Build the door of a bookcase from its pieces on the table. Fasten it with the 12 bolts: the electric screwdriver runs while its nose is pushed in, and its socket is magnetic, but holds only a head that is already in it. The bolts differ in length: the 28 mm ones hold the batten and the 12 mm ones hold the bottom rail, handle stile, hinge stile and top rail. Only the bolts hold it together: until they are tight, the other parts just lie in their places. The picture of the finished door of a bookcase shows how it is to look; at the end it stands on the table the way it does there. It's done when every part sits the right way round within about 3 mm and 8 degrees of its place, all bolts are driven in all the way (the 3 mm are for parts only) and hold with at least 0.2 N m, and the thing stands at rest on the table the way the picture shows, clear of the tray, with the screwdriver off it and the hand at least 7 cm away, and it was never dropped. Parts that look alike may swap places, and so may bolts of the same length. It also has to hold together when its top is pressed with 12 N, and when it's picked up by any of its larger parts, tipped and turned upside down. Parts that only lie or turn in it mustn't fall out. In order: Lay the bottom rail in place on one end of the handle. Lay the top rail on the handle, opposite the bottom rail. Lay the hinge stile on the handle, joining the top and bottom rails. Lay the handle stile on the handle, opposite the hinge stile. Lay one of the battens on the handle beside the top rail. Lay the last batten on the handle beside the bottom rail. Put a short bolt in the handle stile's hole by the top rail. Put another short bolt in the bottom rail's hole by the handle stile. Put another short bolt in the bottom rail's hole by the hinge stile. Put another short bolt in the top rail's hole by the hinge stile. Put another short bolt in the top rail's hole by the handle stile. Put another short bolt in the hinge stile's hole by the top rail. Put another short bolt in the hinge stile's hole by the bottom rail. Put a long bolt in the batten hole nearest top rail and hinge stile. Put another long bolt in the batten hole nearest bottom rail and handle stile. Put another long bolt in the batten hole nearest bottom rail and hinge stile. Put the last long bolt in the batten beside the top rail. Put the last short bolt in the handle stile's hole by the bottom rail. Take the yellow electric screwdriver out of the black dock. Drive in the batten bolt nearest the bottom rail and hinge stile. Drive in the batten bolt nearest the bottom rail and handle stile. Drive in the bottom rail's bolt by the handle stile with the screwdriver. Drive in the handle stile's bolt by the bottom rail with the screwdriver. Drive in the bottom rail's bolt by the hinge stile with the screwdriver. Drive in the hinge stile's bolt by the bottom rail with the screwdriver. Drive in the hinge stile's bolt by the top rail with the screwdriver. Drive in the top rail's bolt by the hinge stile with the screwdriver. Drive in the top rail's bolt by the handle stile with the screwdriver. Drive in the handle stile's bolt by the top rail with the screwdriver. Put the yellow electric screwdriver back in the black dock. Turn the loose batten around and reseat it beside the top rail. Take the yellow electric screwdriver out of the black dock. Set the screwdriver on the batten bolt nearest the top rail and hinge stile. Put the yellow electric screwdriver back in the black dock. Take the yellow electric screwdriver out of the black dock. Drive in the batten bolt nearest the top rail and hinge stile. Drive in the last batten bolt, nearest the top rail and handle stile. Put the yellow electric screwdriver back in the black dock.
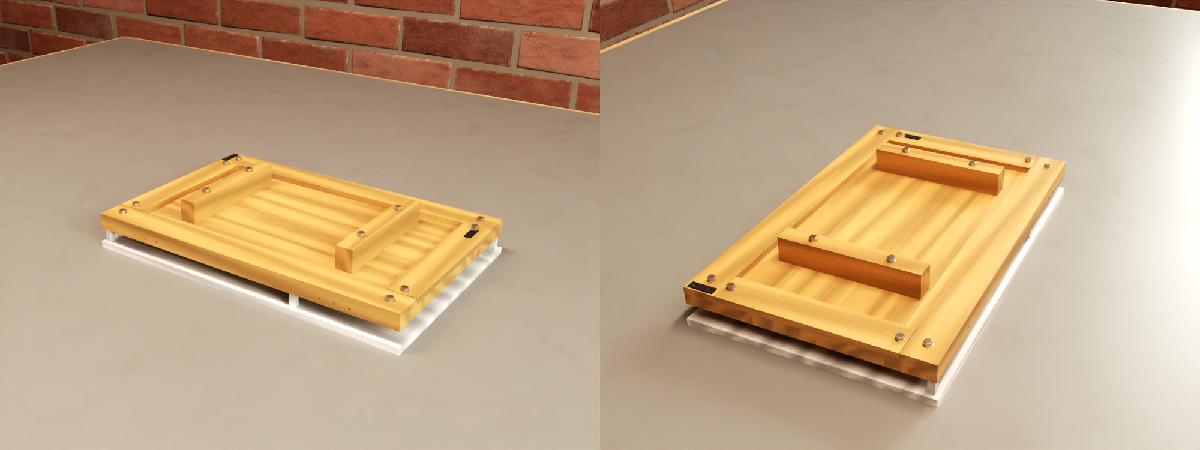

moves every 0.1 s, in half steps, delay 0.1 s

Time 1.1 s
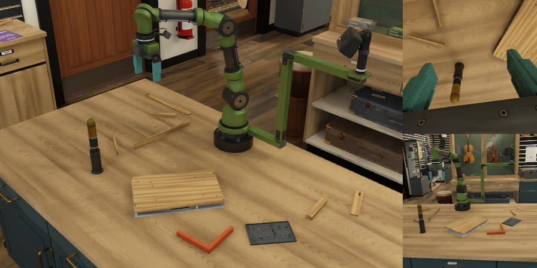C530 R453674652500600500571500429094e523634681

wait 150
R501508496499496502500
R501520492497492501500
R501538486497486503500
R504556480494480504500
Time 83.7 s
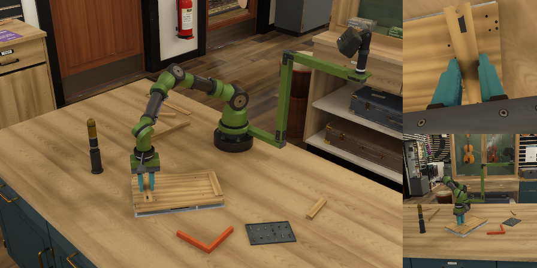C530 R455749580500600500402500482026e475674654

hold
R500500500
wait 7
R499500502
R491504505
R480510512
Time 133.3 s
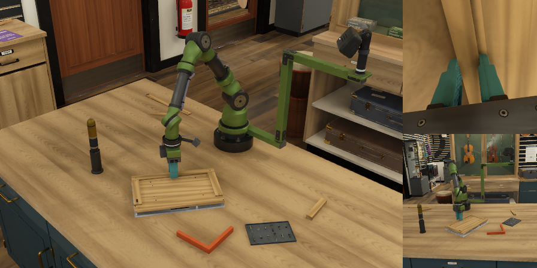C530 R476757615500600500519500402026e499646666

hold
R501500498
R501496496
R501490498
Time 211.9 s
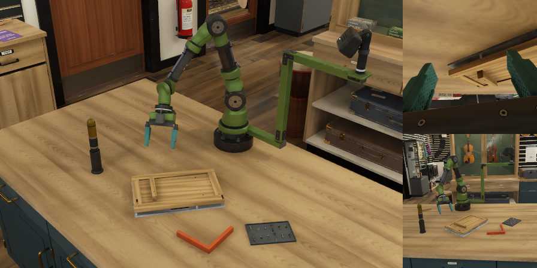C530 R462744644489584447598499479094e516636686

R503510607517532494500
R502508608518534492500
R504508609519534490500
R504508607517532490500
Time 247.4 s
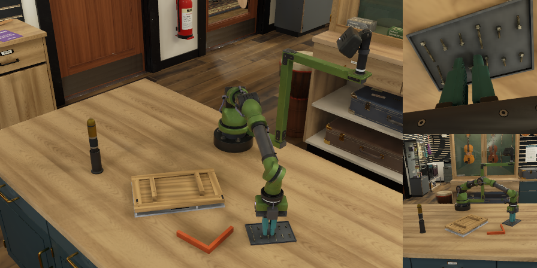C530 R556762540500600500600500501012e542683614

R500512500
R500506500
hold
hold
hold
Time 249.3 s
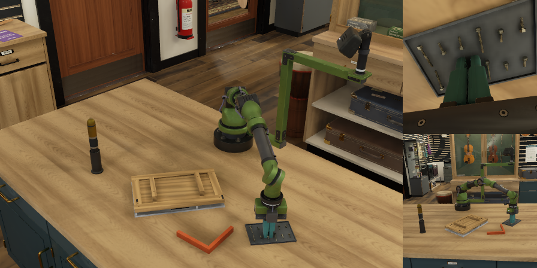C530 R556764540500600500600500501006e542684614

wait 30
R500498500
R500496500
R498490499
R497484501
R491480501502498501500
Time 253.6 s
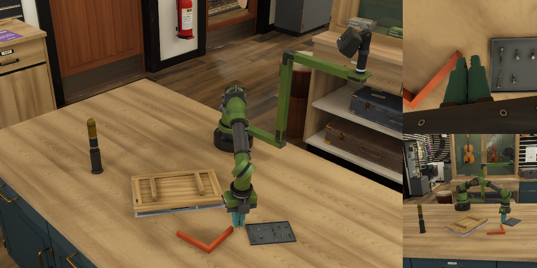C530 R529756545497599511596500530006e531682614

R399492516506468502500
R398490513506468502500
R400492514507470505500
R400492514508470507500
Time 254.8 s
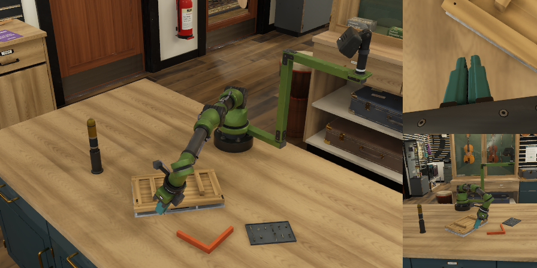C530 R467751555463589526558500581006e513694614

R432490509517480528500
R434490508517482528500
R439490508515484527500
R446492506514486525500
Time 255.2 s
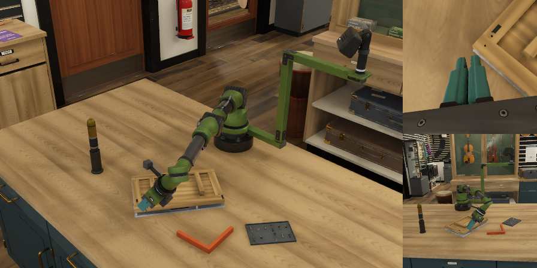C530 R452749557443576530546499589006e511702613

R455490504511486522500
R469494503507490516500
R485494500
R496500500501500503500
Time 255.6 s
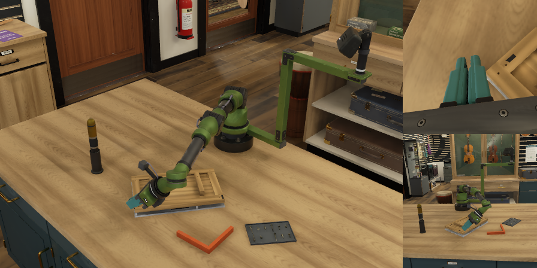C530 R444747558430565530539499592006e512701613

R500500500
hold
hold
hold
R500500500
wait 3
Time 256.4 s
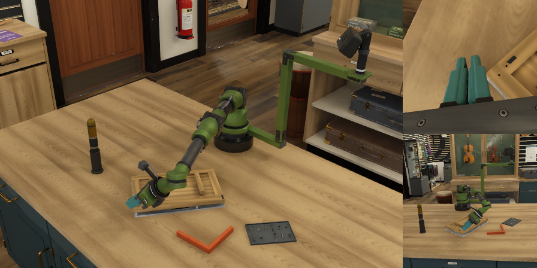C530 R444747558430565530539499592006e511702613

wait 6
R502500505
R506502513
R510504523
R513508533e509424516
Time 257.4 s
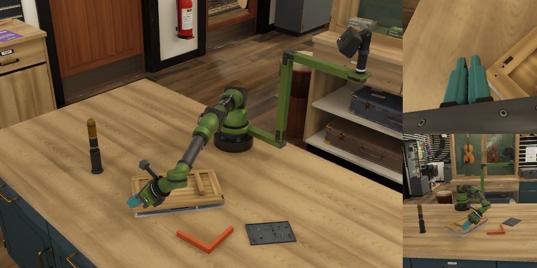C530 R444747560430565530539499592006e512697614

R514512534
R514516529500500500500
R509518521
R504518510
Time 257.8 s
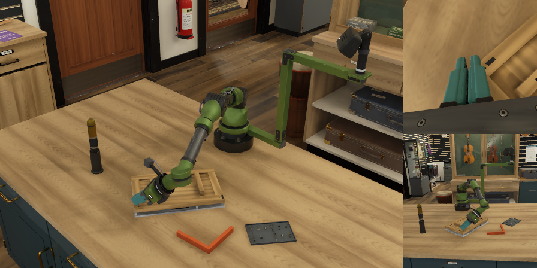C530 R447750567430565530539499592006e514685616

R501514503
R500508500
R498504499
hold
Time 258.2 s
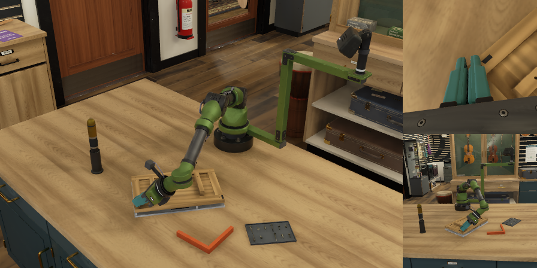C530 R447752568430565530539499592006e514684616

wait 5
R499502502
R497502503
hold
R497502503
R497504503
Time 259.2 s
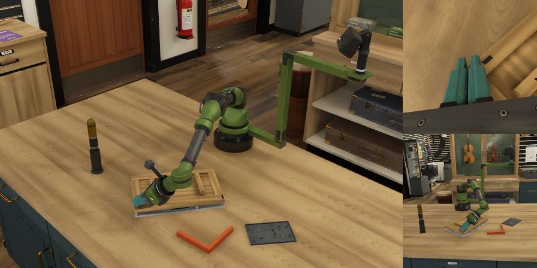C530 R447752568430565530539499592006e514684617

R494504504
hold
R497502501501500503500
hold
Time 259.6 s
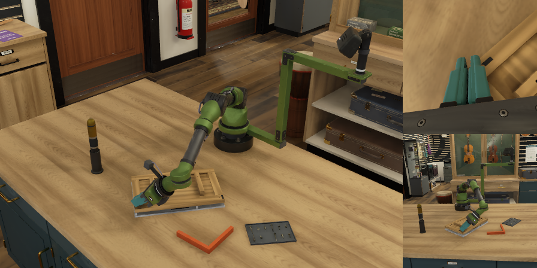C530 R446753568430565530539499592006e514684617

hold
hold
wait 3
R499500502504500510500
R500500500510500519500
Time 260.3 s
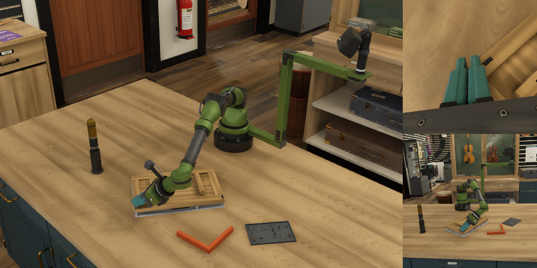C530 R446753568429563530539500592006e514685616

R503500499510500523500
R503500499510500523500
R503500499510500523500
R503502499509500521500
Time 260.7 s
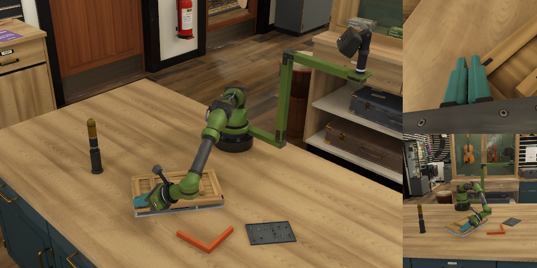C530 R447752568419548534539499592006e519690613

R503502499506500513500
R500502500502500505500
R500502500
hold
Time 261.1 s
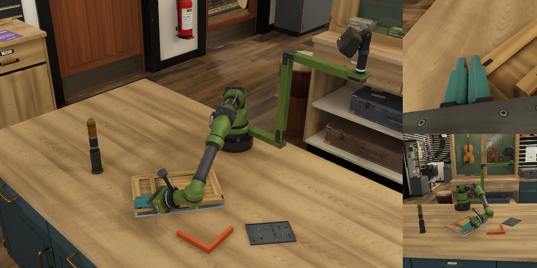C530 R447752568415539536539499592006e522695612

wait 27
R500502500500500500514
R500502500500500500506
hold
hold
hold
hold
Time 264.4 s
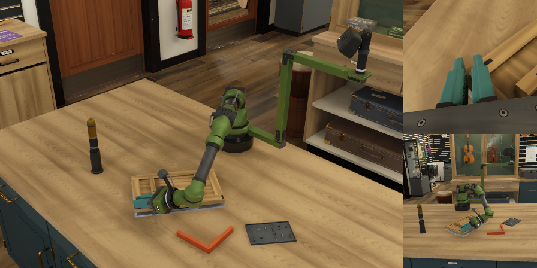C530 R447753568415539536539499592012e522695611

hold
R503494499
R504488500
R505484498
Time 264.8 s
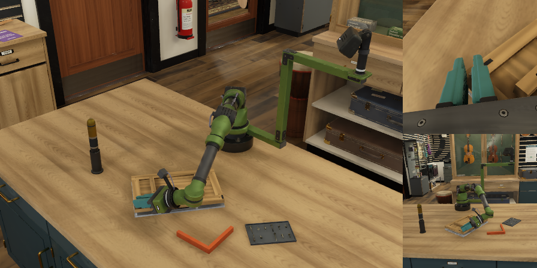C530 R448752568415539536539499592012e522695612

R505484498
R505486498
R509490499499502497500
R522492498498506495500
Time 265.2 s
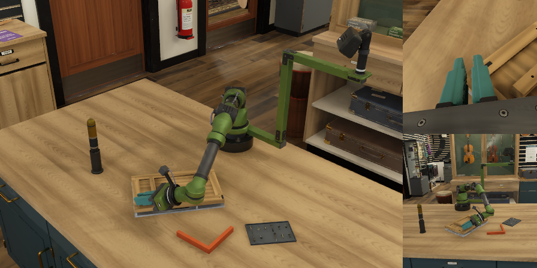C530 R449749567415540536539499592012e523693612

R541492495496512490500
R561496492493518486500
R579500491490522483500
R592504490488524480500
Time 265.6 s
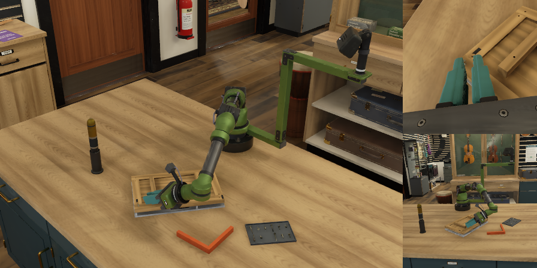C530 R459747566423548542548500588012e525693612

R600504488487526478500
R604506488485526479500
R603504490482526480500
R603504490482528480500
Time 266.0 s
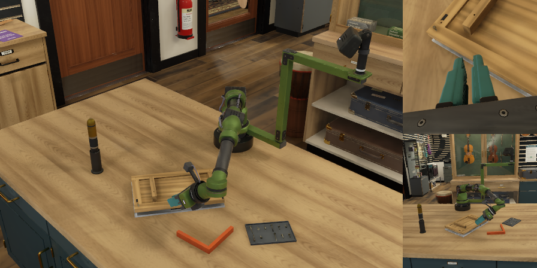C530 R481748563440564549564500577012e529697610

R601504489484528481500
R600506488481526482500
R600506486481526484500
R601504484481528484500
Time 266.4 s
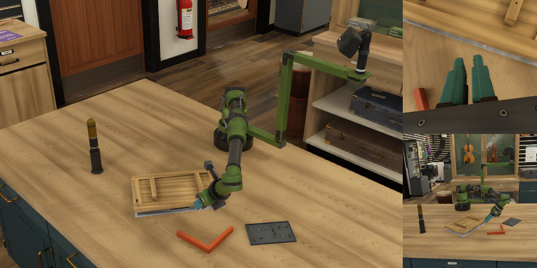C530 R503749560460578549578500563012e533699610

R602504483480528486500
R602502483477526487500
R600500482477526488500
R602500483477528488500
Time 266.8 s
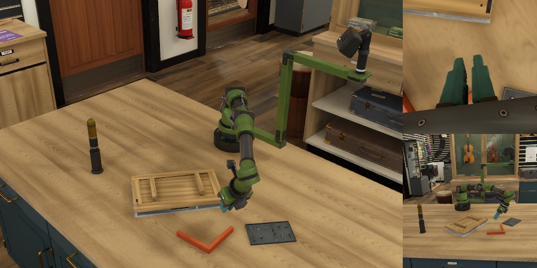C530 R525750557478588542589500546012e538697610

R600500482477528488500
R600500482474526490500
R596500480475526492500
R596502480474526494500e520468514
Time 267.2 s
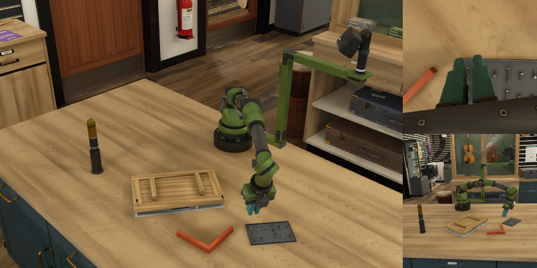C530 R547750553492595528596500528012e543687613

R585506480478524496500
R571508485481520494500
R548516493486516497500
R529518499492510499500
